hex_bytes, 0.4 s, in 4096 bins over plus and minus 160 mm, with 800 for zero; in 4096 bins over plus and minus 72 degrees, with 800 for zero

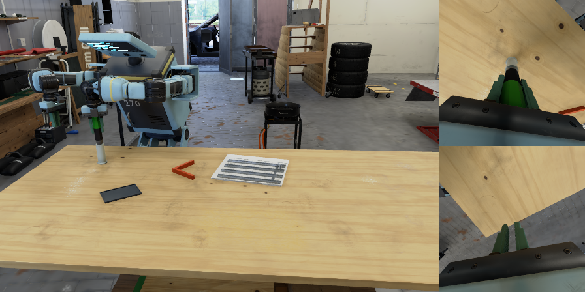R -817 498 1680, 0 100 0, -37 0 -93, 14. L -590 512 1612, 1 100 1, 97 -1 26, 33. Base. Camera 681, -1 35 94, 100 2 0

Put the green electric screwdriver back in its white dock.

800800800800800800DFF8037FA81D80A80580180B800800800
